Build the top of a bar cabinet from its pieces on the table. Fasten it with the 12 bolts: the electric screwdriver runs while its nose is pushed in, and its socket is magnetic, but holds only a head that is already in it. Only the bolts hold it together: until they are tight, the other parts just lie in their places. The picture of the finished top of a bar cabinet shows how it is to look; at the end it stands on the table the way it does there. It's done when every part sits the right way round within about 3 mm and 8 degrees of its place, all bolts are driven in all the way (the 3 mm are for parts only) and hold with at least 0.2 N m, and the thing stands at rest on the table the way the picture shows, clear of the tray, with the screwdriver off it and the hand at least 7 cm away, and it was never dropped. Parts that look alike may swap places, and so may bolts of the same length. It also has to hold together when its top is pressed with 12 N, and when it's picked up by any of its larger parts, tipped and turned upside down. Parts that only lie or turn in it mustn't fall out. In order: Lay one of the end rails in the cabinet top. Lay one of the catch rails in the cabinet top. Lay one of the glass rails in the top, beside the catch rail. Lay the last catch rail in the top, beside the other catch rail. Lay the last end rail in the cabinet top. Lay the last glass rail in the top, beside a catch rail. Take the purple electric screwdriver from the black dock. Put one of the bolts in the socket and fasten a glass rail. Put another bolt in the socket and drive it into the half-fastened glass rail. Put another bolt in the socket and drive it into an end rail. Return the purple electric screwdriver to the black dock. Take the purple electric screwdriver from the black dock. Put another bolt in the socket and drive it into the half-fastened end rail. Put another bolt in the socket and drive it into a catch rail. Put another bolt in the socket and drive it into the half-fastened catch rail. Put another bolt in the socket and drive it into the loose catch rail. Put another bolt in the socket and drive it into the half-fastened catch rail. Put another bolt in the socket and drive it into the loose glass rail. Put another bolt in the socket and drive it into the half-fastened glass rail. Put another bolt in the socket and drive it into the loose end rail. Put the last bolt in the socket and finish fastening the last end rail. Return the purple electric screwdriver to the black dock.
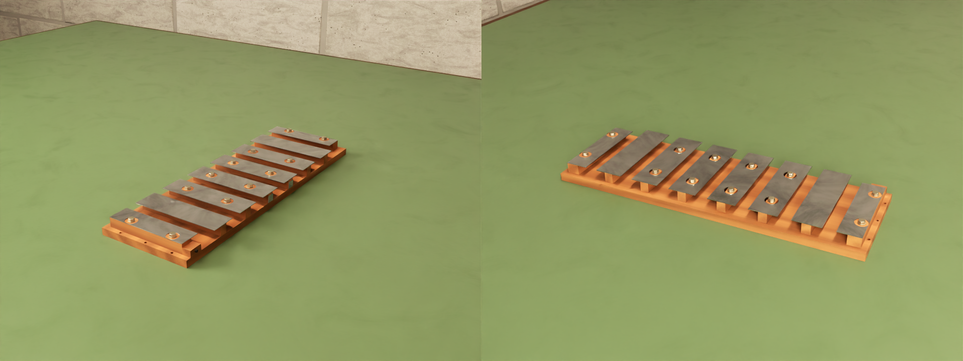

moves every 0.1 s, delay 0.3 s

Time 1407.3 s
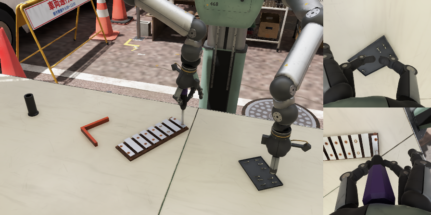C533 R522667513493599513576496565021t500481643i523577645m500519645r477578645e473566542 L597690440506600498461500408006t500512629i523398629m500489631r477399631e627580497

R499504502
hold
R499504502
hold
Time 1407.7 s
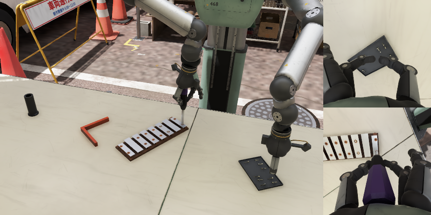C533 R522667513493599513576496565021t500481643i523577645m500519645r477578645e473566542 L597690440506600498461500408006t500512629i523398629m500489631r477399631e627580497

R499505502
hold
hold
hold
